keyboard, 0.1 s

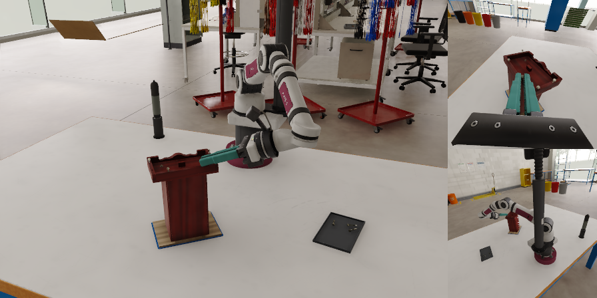R -51 427 885, -91 35 21, 23 1 97, 6. Camera 649, -1 41 91, 100 2 0

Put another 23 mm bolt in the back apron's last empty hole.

> z15
